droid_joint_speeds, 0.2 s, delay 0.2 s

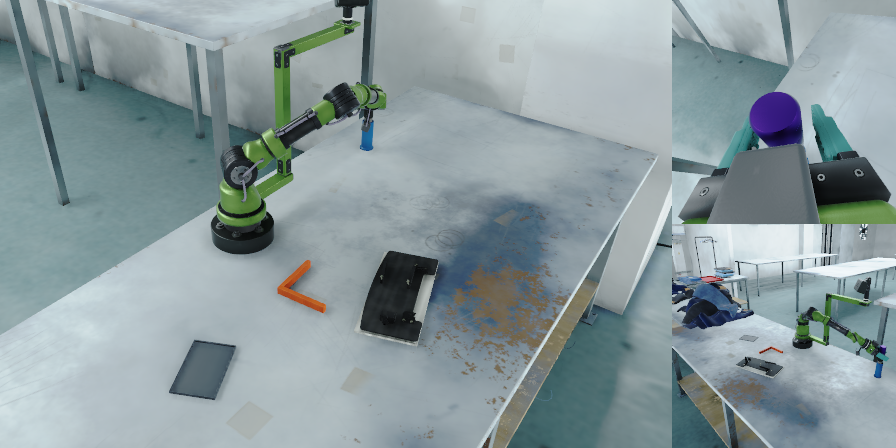R joints -51 59 54 77 8 20 -73, -33 665 152, -51 70 -50, 81 59 -1, 66. Camera 996 -1009 1005, -47 68 -56, 81 58 3

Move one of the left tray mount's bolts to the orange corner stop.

[0.31, -0.18, 0.16, 0.30, 0.02, 0.02, -0.04, 0.30]
